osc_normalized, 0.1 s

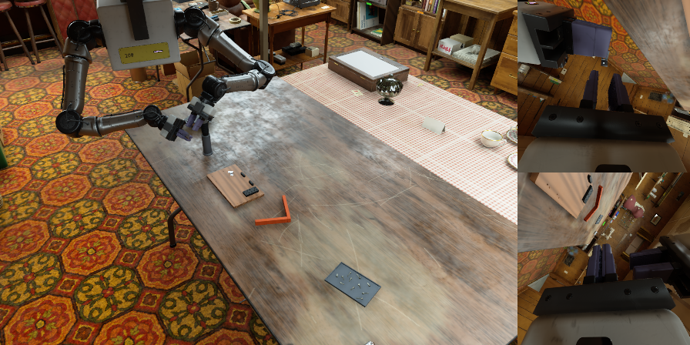R 466 93 185, 68 66 -32, -26 63 73, 2. L 487 117 246, 26 -63 -73, 69 65 -32, 20. Base. Camera 1881 -34 1083, -76 23 -62, 30 95 -2

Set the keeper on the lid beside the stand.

[0.000, 0.000, 0.000, 0.000, 0.000, 0.000, 0.99, 0.008, -0.019, -0.018, 0.000, 0.000, 0.000, 0.58, 0.000, 0.000, 0.000]
